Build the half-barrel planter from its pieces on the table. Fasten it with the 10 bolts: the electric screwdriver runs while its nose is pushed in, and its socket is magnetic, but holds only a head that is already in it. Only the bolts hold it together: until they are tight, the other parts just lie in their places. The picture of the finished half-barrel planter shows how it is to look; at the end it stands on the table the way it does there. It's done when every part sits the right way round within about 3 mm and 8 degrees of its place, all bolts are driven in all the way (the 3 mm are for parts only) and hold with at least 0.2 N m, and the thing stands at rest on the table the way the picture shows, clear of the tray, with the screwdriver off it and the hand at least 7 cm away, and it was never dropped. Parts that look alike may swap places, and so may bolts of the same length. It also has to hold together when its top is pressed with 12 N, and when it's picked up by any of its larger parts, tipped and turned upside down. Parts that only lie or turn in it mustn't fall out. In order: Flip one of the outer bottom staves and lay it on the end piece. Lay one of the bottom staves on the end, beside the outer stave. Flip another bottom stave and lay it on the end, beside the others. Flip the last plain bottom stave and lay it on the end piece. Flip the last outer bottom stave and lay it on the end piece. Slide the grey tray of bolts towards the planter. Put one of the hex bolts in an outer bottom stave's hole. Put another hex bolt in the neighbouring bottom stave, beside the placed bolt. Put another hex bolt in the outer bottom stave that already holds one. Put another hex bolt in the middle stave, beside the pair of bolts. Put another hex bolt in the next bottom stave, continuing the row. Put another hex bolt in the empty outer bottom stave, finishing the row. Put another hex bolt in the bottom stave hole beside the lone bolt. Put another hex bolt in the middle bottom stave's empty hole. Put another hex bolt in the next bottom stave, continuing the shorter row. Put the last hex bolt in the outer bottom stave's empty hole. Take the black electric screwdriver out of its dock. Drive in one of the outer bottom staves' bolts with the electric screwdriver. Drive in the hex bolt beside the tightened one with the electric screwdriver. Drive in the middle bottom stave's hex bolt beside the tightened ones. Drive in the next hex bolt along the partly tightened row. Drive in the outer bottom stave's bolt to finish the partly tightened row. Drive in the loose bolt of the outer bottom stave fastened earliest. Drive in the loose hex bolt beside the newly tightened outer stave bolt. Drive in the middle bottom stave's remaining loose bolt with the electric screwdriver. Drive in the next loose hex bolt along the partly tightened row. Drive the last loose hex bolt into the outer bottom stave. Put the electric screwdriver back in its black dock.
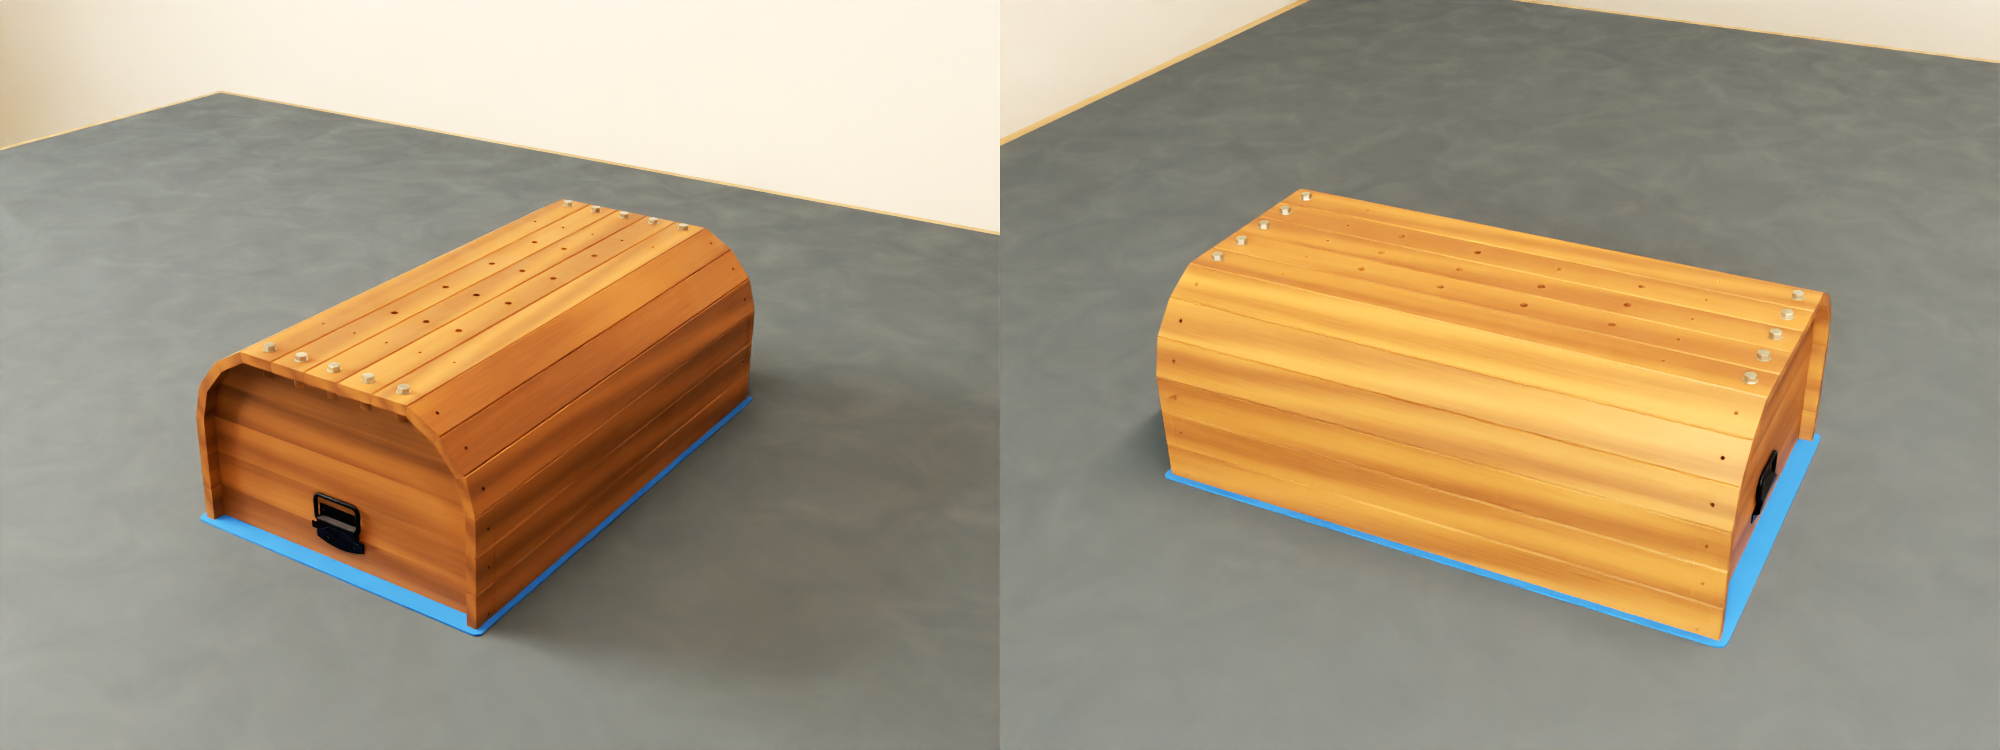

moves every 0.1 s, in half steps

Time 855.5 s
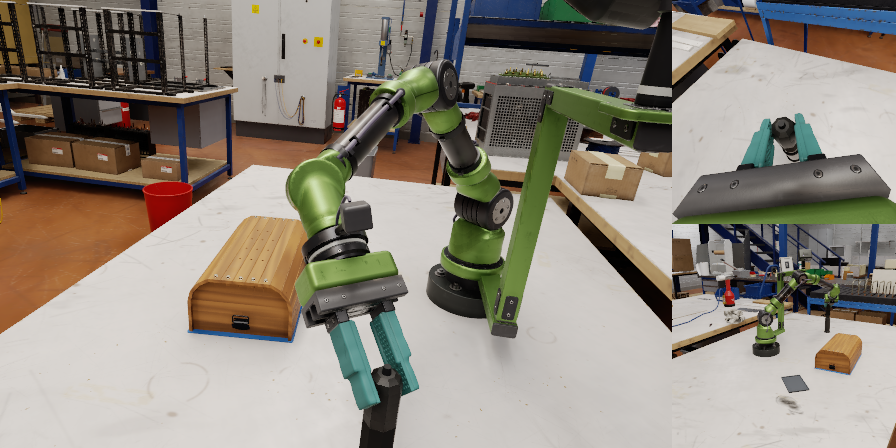C522 R516571328536562430411500455031e536511430

R500504500
R502506500
R500506500500500498525
R500504500
hold
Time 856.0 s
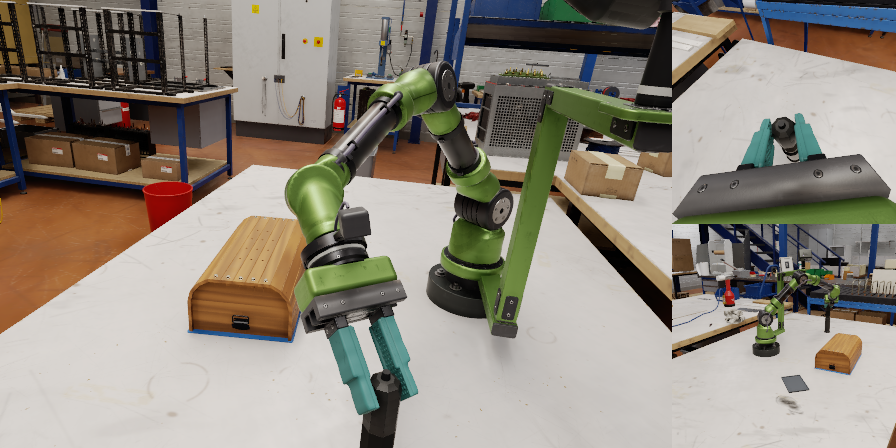C522 R516572328536561430411500455031e536512430

hold
hold
hold
R498498504
R492490514
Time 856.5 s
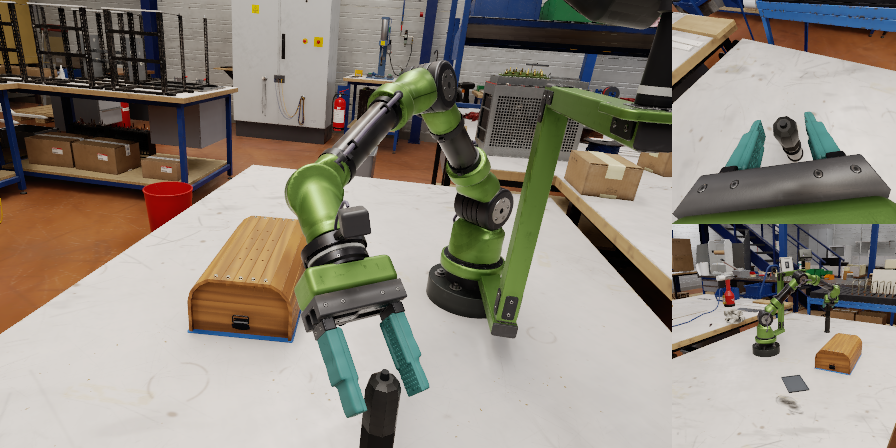C522 R516572329536561430411501455056e536512430

R484476526
R476462542
R474456550
R478464542
R486476526
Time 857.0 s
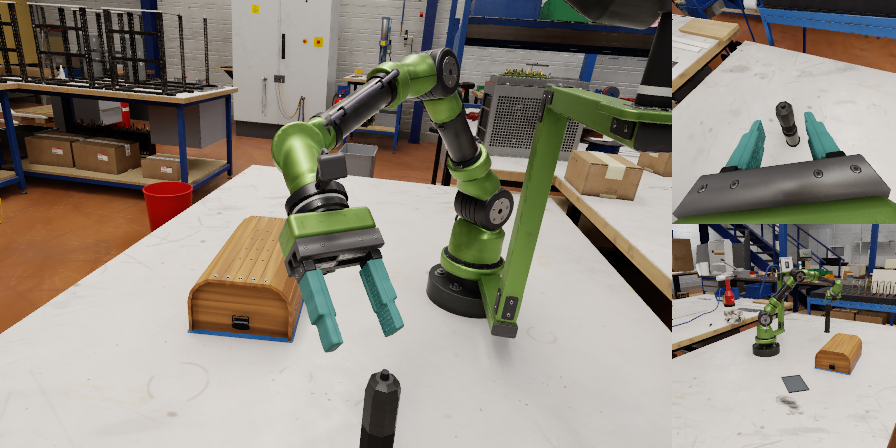C522 R510562339536561430411500455056e538507437

R494488512
hold
hold
hold
hold
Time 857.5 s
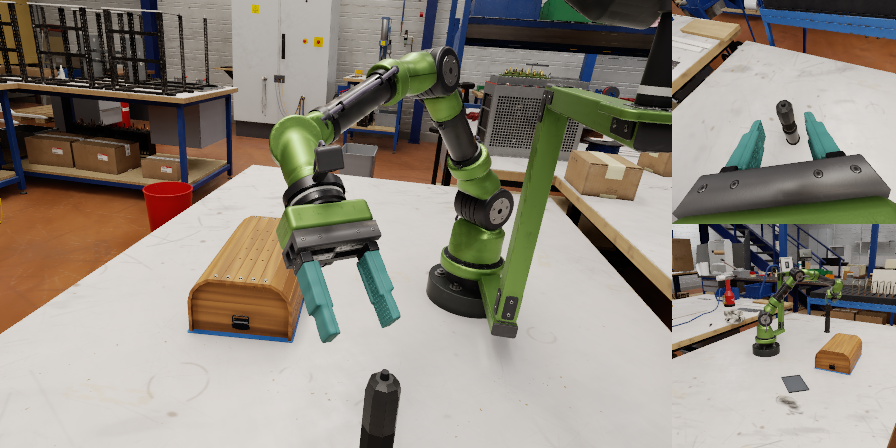C522 R510562340536561430411501455056e538506438

hold
hold
hold
hold
hold
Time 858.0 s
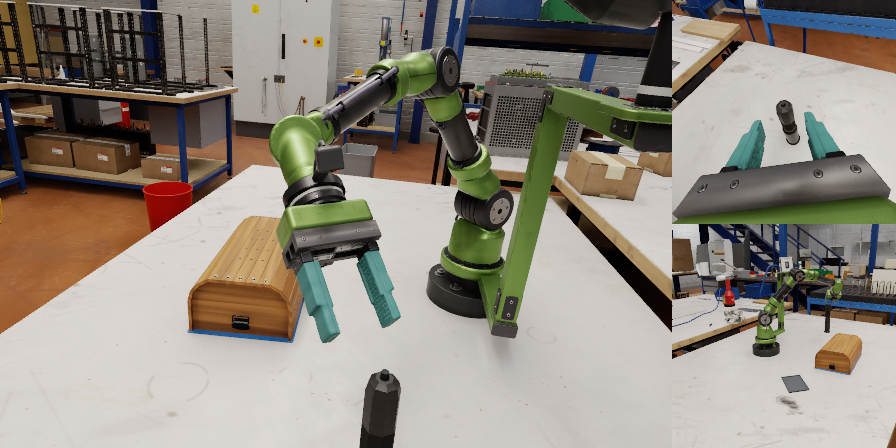C522 R510562340536561430411501455056e538506438

done
